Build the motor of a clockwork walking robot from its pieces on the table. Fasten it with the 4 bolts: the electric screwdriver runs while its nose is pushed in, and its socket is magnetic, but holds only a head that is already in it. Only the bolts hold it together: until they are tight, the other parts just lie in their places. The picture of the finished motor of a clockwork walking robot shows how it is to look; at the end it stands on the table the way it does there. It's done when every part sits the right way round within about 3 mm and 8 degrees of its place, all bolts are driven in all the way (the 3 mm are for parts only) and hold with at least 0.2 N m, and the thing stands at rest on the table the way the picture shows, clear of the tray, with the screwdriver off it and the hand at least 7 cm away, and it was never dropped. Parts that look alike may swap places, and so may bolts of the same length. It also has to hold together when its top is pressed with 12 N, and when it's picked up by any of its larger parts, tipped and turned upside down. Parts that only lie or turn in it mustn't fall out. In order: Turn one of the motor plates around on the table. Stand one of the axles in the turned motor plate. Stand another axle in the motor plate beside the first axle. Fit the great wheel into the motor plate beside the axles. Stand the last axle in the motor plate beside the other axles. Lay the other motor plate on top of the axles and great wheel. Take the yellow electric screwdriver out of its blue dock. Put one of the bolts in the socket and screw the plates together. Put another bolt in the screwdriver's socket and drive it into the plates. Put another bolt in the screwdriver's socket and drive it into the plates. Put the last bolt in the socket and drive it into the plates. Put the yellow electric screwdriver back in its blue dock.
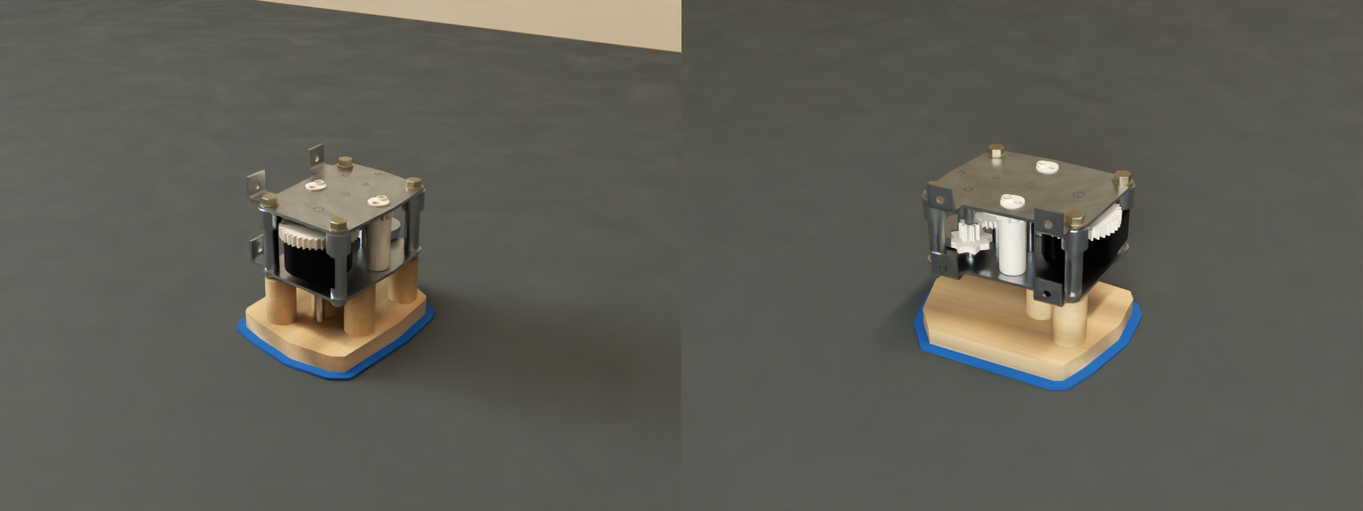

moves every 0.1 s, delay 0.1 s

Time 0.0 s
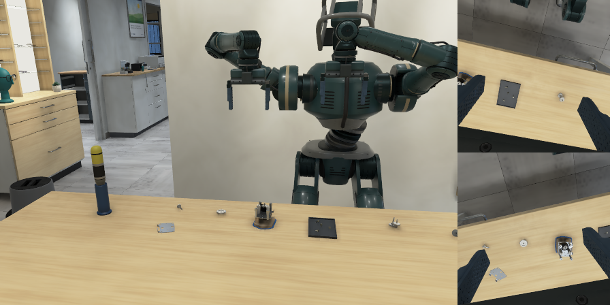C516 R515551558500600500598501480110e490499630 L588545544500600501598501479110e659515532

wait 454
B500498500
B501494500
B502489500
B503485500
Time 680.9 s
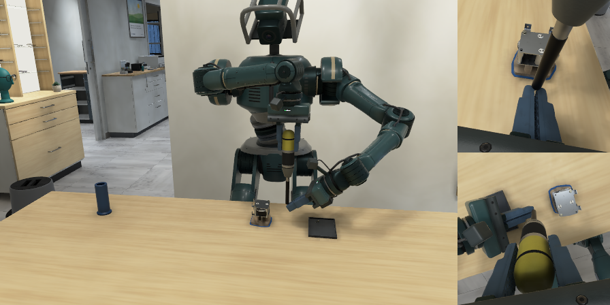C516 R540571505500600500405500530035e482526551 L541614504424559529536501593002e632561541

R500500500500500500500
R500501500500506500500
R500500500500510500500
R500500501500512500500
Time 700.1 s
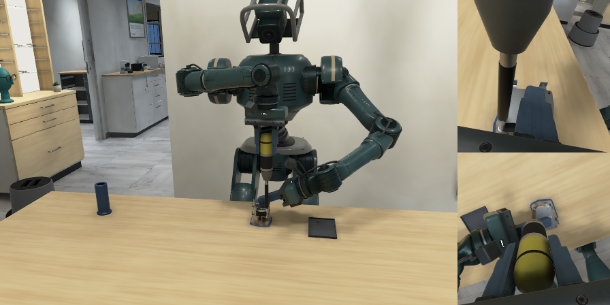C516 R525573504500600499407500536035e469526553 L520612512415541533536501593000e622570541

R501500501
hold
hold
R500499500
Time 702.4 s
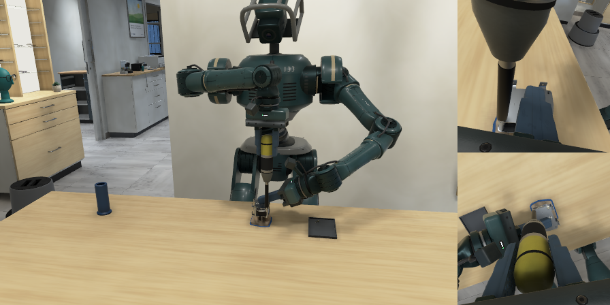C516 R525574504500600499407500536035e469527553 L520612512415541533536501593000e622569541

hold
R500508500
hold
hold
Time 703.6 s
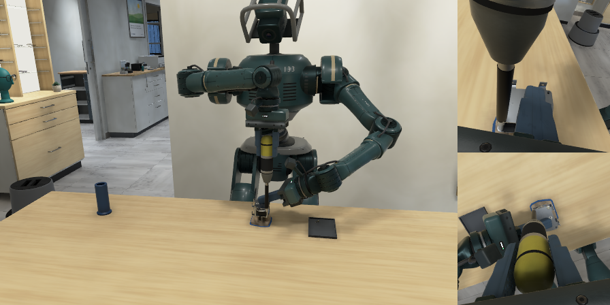C516 R525574504500600499407500536035e469527553 L520612512415541533536501593000e622570541

hold
R500508499
hold
R500508500
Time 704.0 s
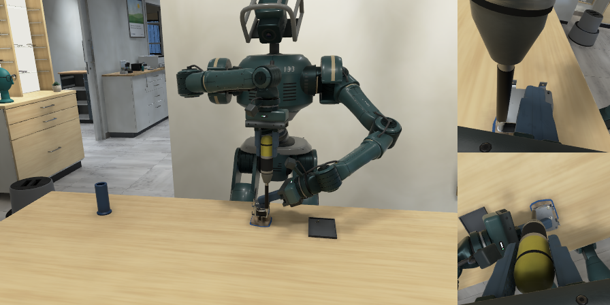C516 R525574504500600499407500536035e469527553 L520612512415541533536501593000e622570541

hold
hold
hold
hold
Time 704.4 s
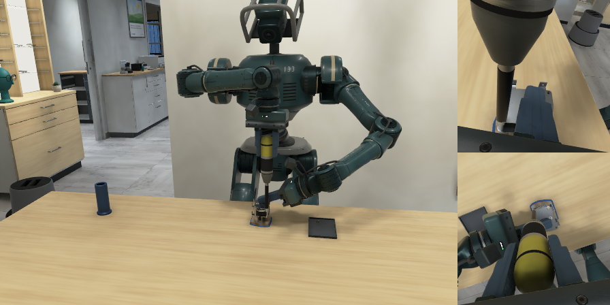C516 R525575504500600499406500535035e469527553 L520612512415541533536501593000e622570541

hold
R499509499
hold
hold
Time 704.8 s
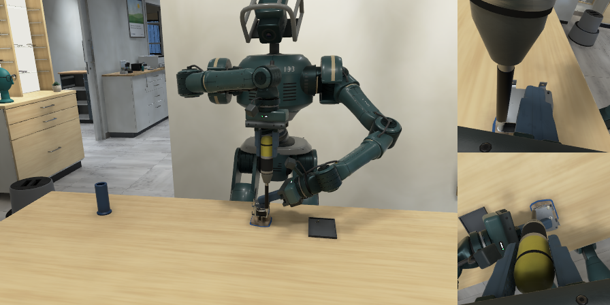C516 R525575504500600499407500536035e469527553 L520612512415541533536501593000e622569541

R500508500
hold
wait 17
R500507499
R500505499
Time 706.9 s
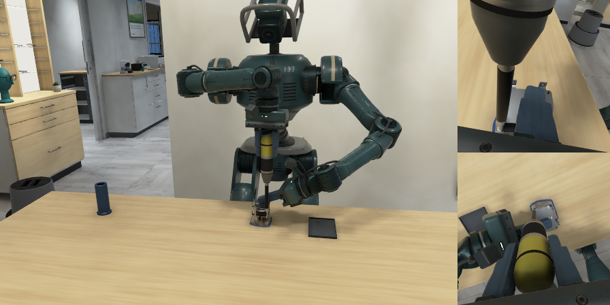C516 R525575504500600499407500536035e469527553 L520612512415541533536501593000e622570541

R500502500
R500498500
R500493500
R500488500 L501501499
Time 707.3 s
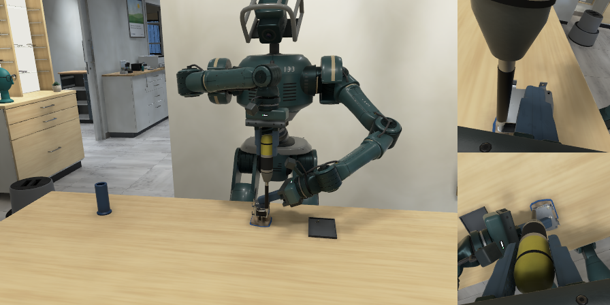C516 R525574504500600499407500536035e469527553 L520612512415541533536501593000e622570541

R500480500 L504499499
R500479500 L508496498
R501485500 L514489495
R500490500 L519484492501499499500
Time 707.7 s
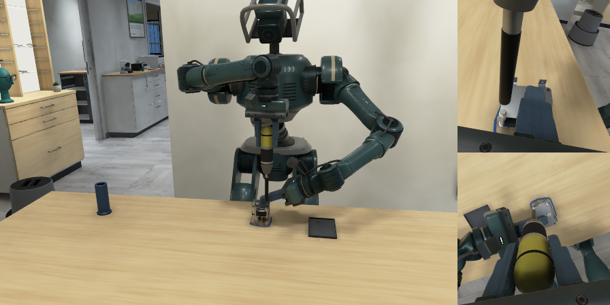C516 R525567504500600500407500536035e470523553 L522610511415542533536501593000e624569541

R500494500 L520484493505497497500
R500497500 L519489494510493493500e515484498
L516496497516489489500
L513500498521485486509
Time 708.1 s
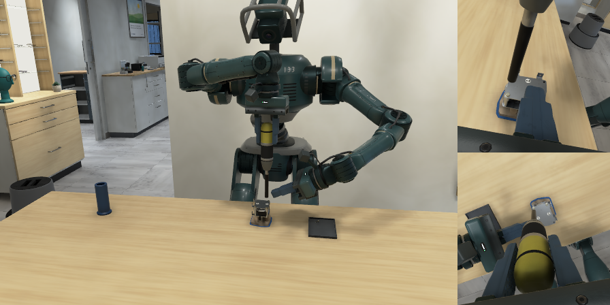C516 R525565504500600500407500536035e470522554 L531605508416546530526485595000e631562541

L511502500523483485500
L511503499524481484500
L511503499523480485500
L511503499523480485500
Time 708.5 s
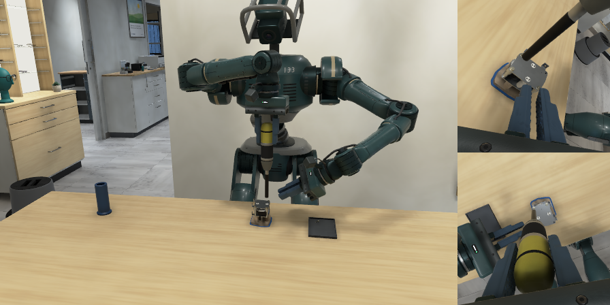C516 R525565504500600500407500536035e470522553 L536606508420554526498454589008e634557540

L511503499523479486500
L511503499522478486500
L511504500521478486500e504479498
L511503499521477487500
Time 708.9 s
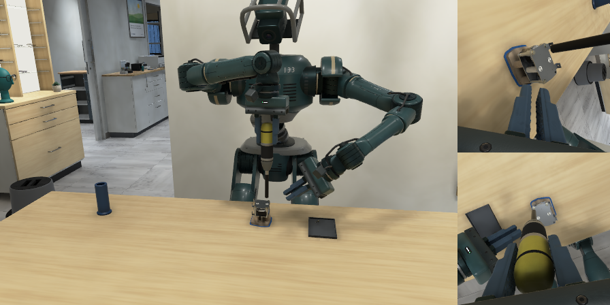C516 R525565504500600500407500536035e470522553 L541608507425563520461433563008e637550540

L511503499521476487500
L511503499520476488500
L511503499519475488500
L511503499519474489500
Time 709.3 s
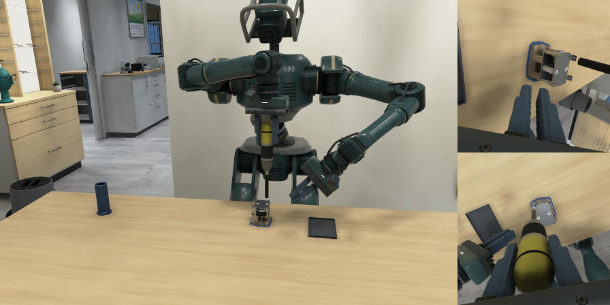C516 R525565504500600500407500536035e470522553 L546609507432572514430431517008e639540539

L511502499518473489500
L511502499518473490500
L511502499518472490500e496477498
L512503500517472491500
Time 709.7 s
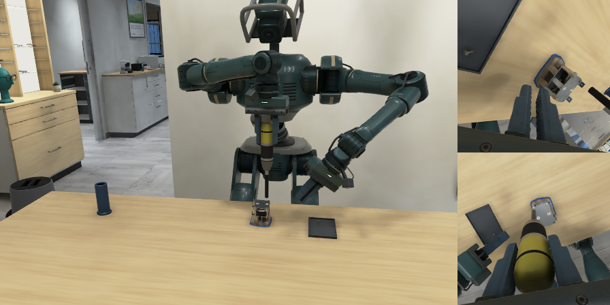C516 R525565504500600500407500536035e470522553 L551610507438578509422442476008e639534539

L511502499516472491500e498483500
L511503499516471491500e501492502
L511503499515470492500e504497503
L512502499514470493500e506500504
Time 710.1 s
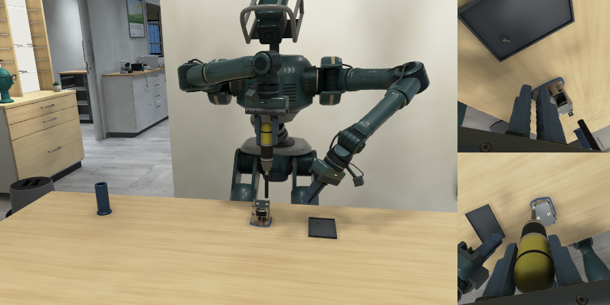C516 R525565504500600500407500536035e470523553 L555611507447584504436462433008e638527539

L512501499513470493500e506501504
Re499498501 L511502499513469493500e506503504
L511502499512468494500e506502503
L511503500511468495500e504501503
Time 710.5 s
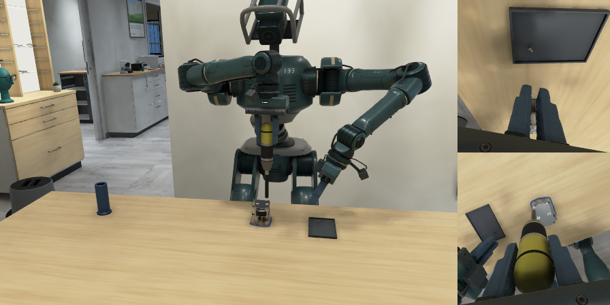C516 R525565504500600499407500536035e470522554 L560612506455589498470483406008e641527541

L511503499510469495500
L510504499509472496500
L506505499506477497500e499498498
L503509500505483498500e499508498
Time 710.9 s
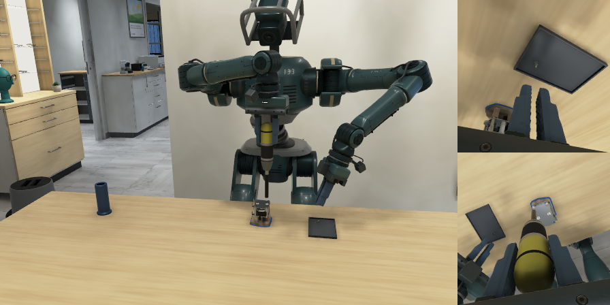C516 R525565504500600500407500536035e470522554 L564613506463593493511497401008e642526541

L500512499503489499500
L497514499
L496509499500499500500
L498507500
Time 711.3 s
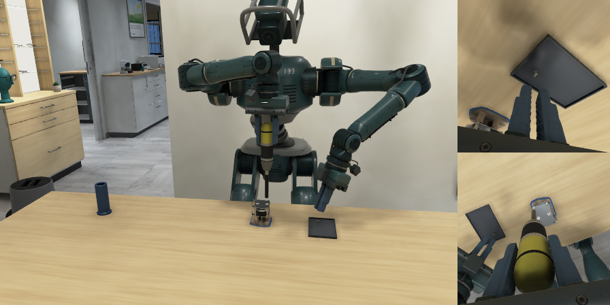C516 R525565504500600500407500536035e470522554 L564618506465593491524500403008e640529540

L499503499
hold
hold
hold
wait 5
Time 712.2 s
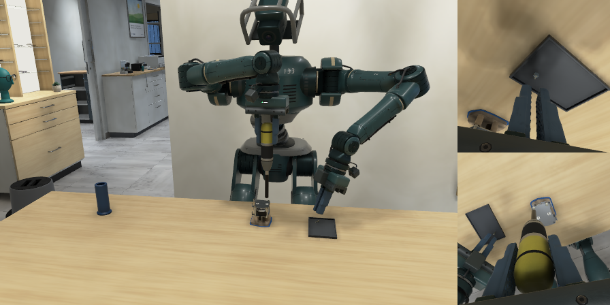C516 R525565504500600500407500536035e470522554 L563619506465593491524500403008e639530539

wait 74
L499502500500501500500
L499504500500503500500
L497508499500505500500
L496511499500507500500
L496511499500506500500
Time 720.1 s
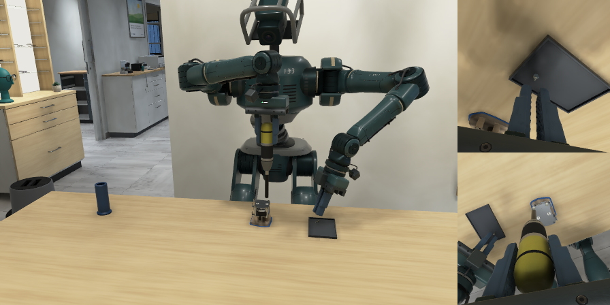C516 R525565504500600500407500536035e470522554 L562622505465593493519500402008e638532538

L497510499500505500500
L497508499
L497507500
L498505500
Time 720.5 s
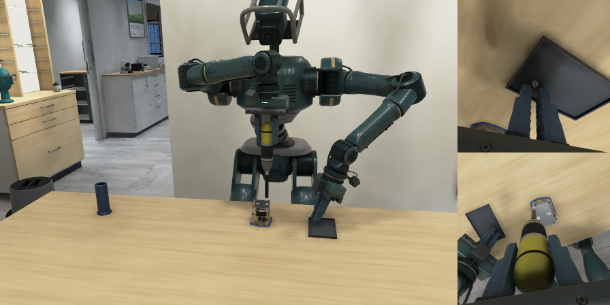C516 R525565504500600500407500536035e470522554 L561626505465593495513500401008e636535537

L499503500
hold
hold
L500501500500500500497
hold
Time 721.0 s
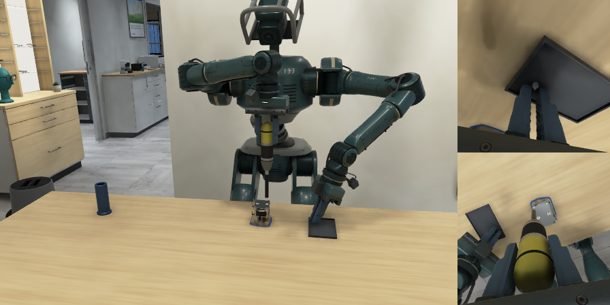C516 R525565504500600499407500536035e470522554 L561626505465593495513500401008e635535537

hold
L500501500500500500497
hold
hold
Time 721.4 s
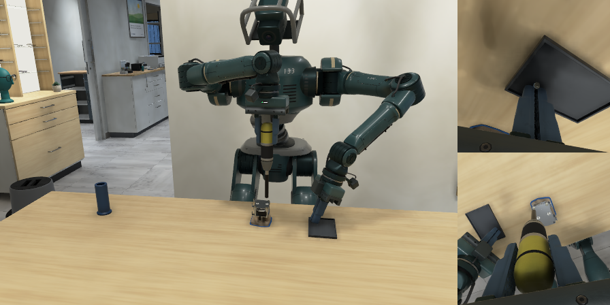C516 R525565504500600500407500536035e470522554 L560626505465593495513500401002e635535537

L500501500500500500505
hold
hold
hold
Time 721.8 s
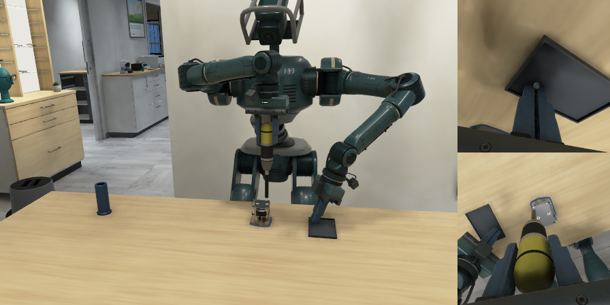C516 R525565504500600500407500536035e470522554 L560626505465593495513500401002e635535537

hold
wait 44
R504500500500503500500 L500499500
R508501501500507500500 L500496500
R515503502500512500500 L500490500500501500500
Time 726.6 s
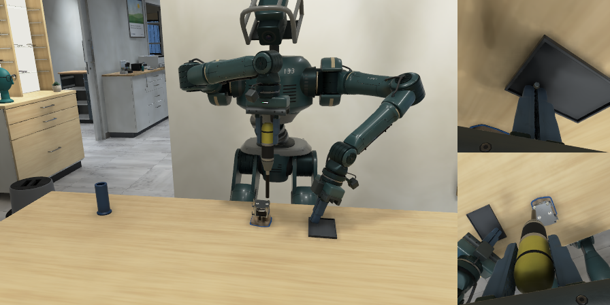C516 R527565504500600500408500540035e471522553 L560626505465593495513500401002e635535537

R520504503500516500500 L500486500499504500500
R523505503500518500500 L500487500497511501500
R522505502500517500500 L499491500495518502500
R517503502500513500500 L497495499492526503500
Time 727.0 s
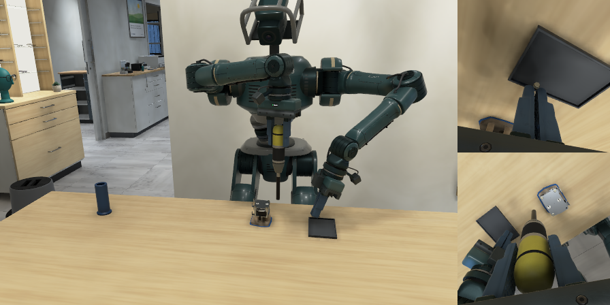C516 R535568504500600500419500559035e476523552 L560621505463593497502497400002e637533538

R511501502500509500500 L497497498490531504500
R505500501 L497498498489532505500
R502499500 L497498499488532505500
L496498499487533506500
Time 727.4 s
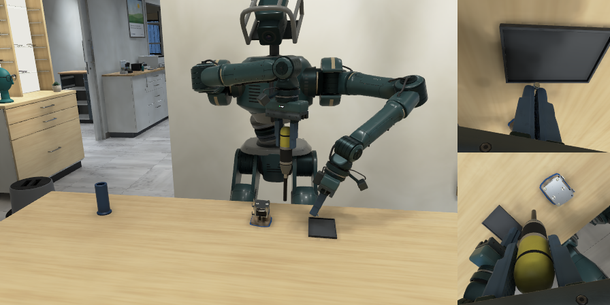C516 R539569505500600500426500568035e480523552 L559620504457590501460482410002e639537539

L497498498487532506500
L497498498486532506500
L497498499486532507500e501508502
L497498499485531507500
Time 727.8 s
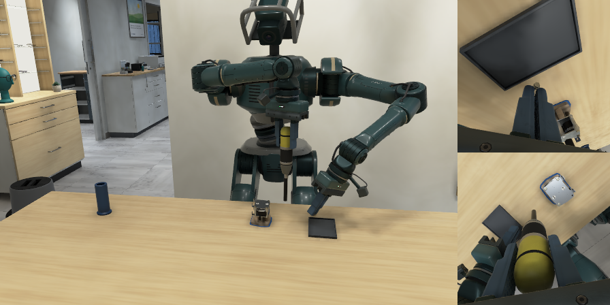C516 R539569505500600500426500567035e481523552 L558619503451587506427462444002e640542540

L497498499484530508500
R499500500500501500500 L497498499484531508500
R500499500 L497498498484530509500
L496498499483530509500
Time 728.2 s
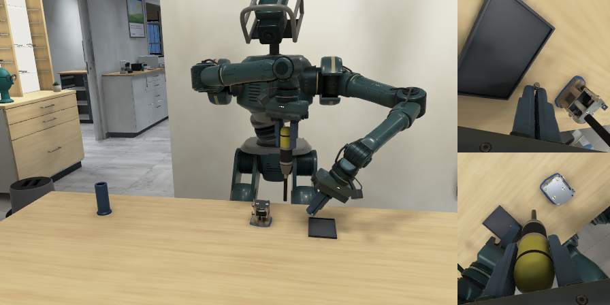C516 R539569505500600500427500568035e480523552 L557618502444582510417445491002e641546541

L497498499482529509500
L497497499482529510500
L497498499482528510500
L497498499481528511500
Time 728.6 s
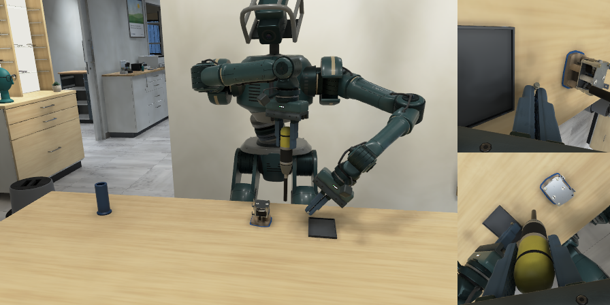C516 R539569505500600500427500568035e480523552 L555617501438577515432438539002e640551542

L497498499481527511500
L498498499480527511500
L497497499479526512500
L497497499479526512500
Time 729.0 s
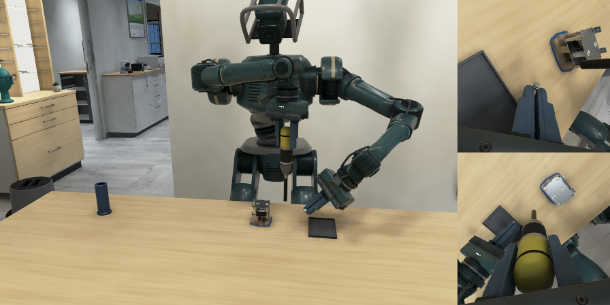C516 R539569505500600500427500568035e480523552 L554616500433571520466446577002e639556543

L497498499479525512500
L497498498479525513500
L497498498479524513500
L495498500480522513500
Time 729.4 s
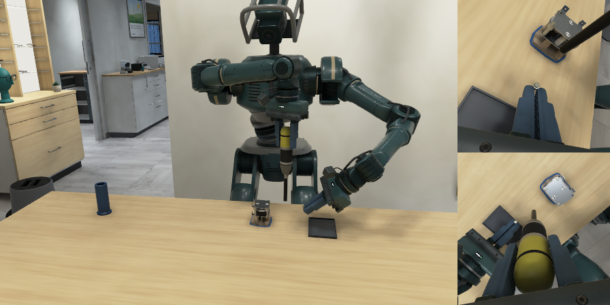C516 R539569505500600500427500568035e480523552 L552615500428565525507471595002e637560543

L493498501482519512500
L490498503486514509500
L485498504490510506500
L482499506494505503500e494501496
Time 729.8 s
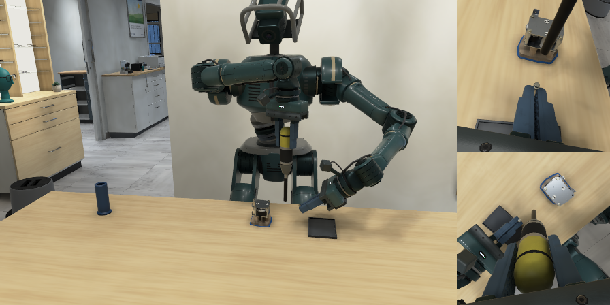C516 R539569505500600500427500568035e481523552 L547614501425559529535498594002e634565543

L481500507
L484500506499500501500
L489499504
L496500502500500500500
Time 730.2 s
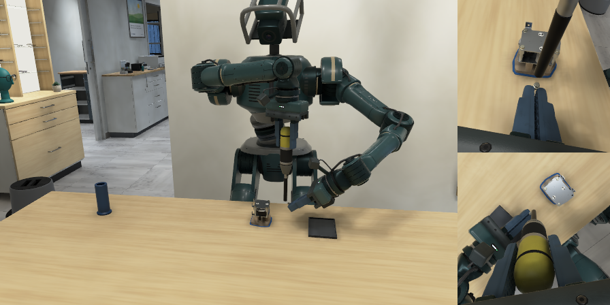C516 R539569505500600500427500568035e481523552 L541614503424559529536501593002e632565542

L499500501
hold
hold
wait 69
R502501500
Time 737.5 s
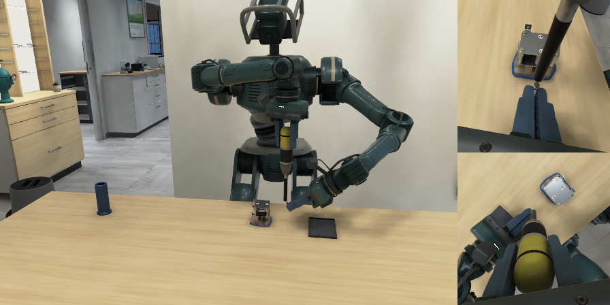C516 R539569505500600500427500568035e481523552 L541614503425559529536501593002e632565542

R504503499500501500500
R504503499500502500500
R502502500 L500499500
R501503500
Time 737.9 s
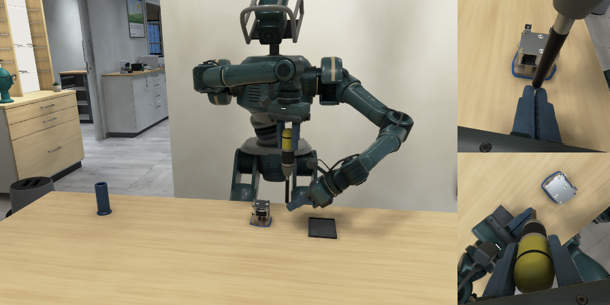C516 R540570504500600500428500569035e482524552 L541614503425559529536501593002e632565542

R500503500
R500503500500495500500
R500501500499491500500
R500500500499493500500
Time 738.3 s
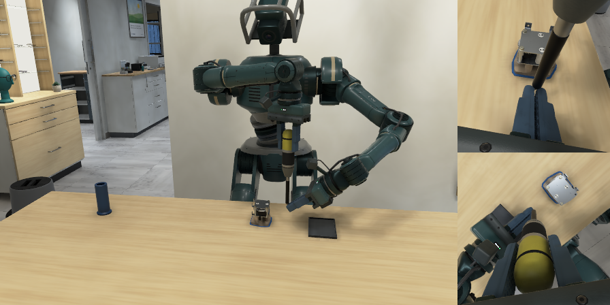C516 R540571504500600500424500565035e482524552 L541614503425560529536501593002e632565542

R500500500500498500500
R500501500500505500500
R500501500500510500500
R500500501499512500500
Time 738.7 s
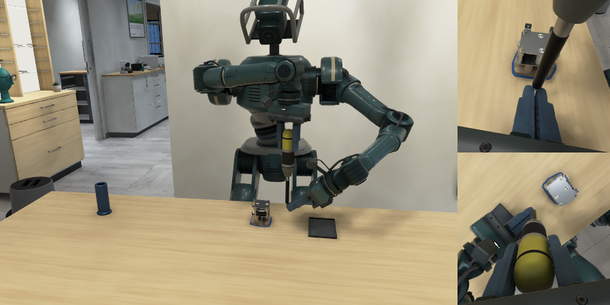C516 R540570504499600500426500567035e482524552 L541614504425559529536501593002e632565542

R499500501499511500500
R499500500500507499500
R500500500500502500500
R501500500500496500500
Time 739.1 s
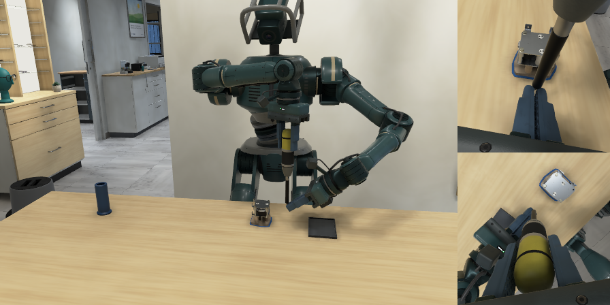C516 R540570504500600500435500576035e481524552 L540614504425559529536501593002e631565542

R501500500500491500500 L501499500
R501500500500493500500
hold
R500499500
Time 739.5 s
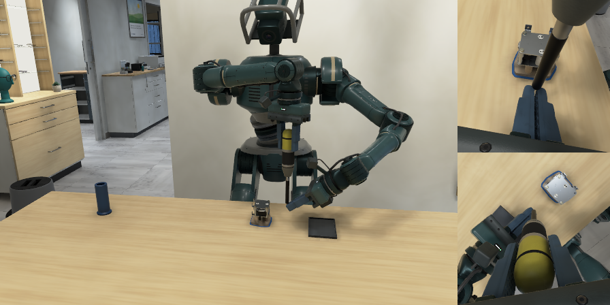C516 R540570504499600499428500570035e482524552 L541614503425559529536501593002e632565542

hold
hold
hold
hold
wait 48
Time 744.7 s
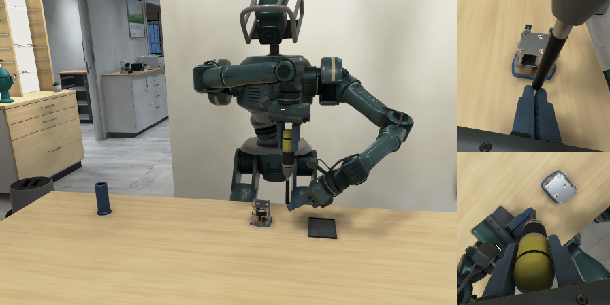C516 R540571504500600500429500570035e482524552 L541614503425559529536501593002e632565542

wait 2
L500500500500500500515
L500500500500500500506
hold
R500497501 L500500500500500500496
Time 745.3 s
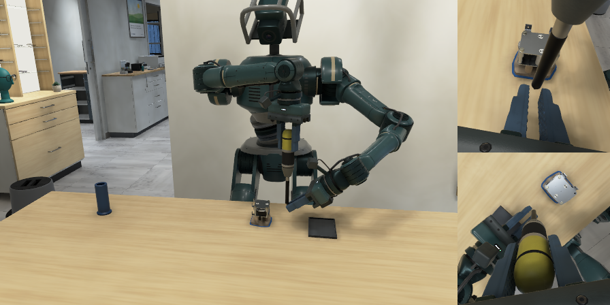C516 R540571504499600500429500570035e482524552 L541614503425559529536501593008e632565542

R500495501
R500493500
R496492502
R490493507e485493502
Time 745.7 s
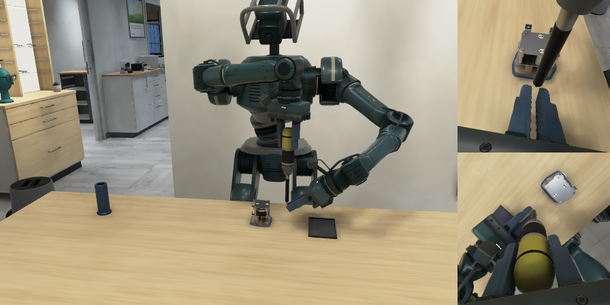C516 R540569504500600500428500570035e482523552 L541614503425559529536501593007e632565542

R482495511 L498499501500500501500
R476497515 L494497503501500502503
R473500518 L489495504502500504497
R471500520 L482490506503500507497
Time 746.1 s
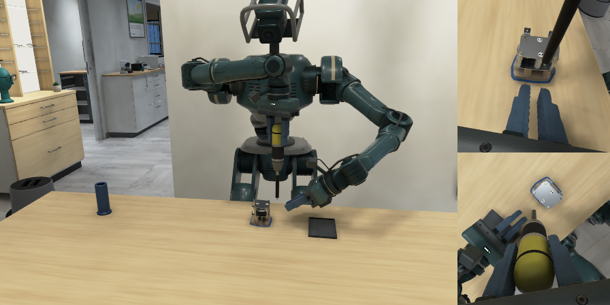C516 R532567510500600499428500570035e473521553 L539613504423557529536501593010e631565542

R472500520 L477488508503500509500
R474500518 L475487509503500510497
R481502513 L477490508503500508497
R489504507 L482497507502500505500
